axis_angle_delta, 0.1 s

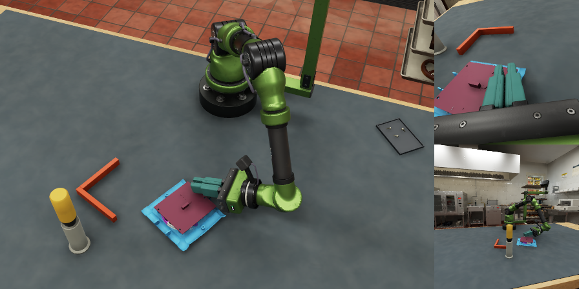R 360 51 49, 0 -97 -25, -100 0 1, 6. Camera 990 333 993, -61 -23 -76, -35 94 0

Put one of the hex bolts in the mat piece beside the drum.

position: 0.0 -0.1 -0.2; gripper: 0.4
